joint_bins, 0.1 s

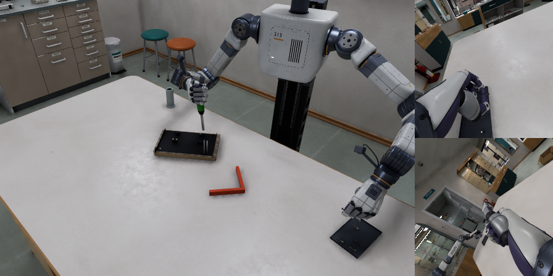R joints 1 32 7 117 110 -56 35, 458 -165 292, -15 98 10, 99 16 -3, 0, tips 54 100 78, 23 34 62, 5 30 65, -11 33 71, -28 43 75. L joints 33 60 -37 80 83 -47 2, 599 404 71, -1 -31 -95, -100 9 -1, 0, tips 18 -40 106, 20 -53 108, 7 -45 62, -10 -43 56, -22 -42 51. Torso joints 681. Base. Camera 1403 373 856, -69 -41 -59, -51 86 0

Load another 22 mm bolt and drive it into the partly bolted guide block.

133 125 120 124 120 137 138 0 128 128 128 128 128 128 128 128 128 128 128 128 128 128 128 128 131 129 139 121 128 148 0 128 128 128 128 128 128 128 128 128 128 128 128 128 128 128 128 128 128 128
